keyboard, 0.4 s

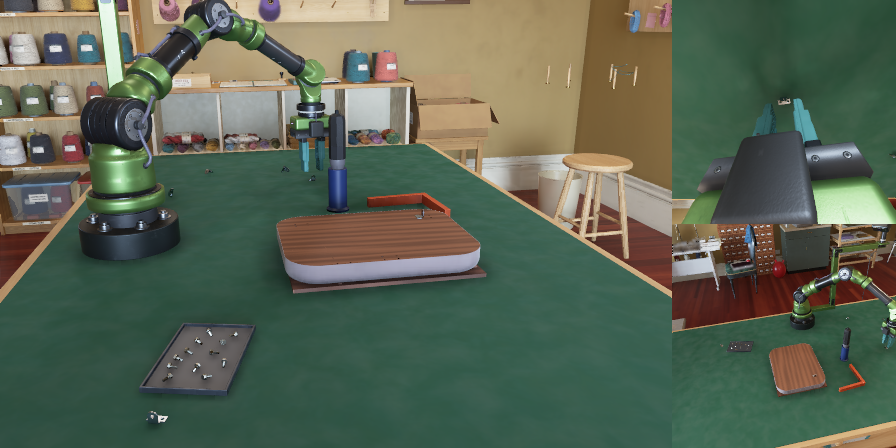R -63 337 1477, 0 100 0, -93 0 -36, 28. Camera 375, 0 32 95, 100 1 0

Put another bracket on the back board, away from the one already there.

> d1 f10 e2
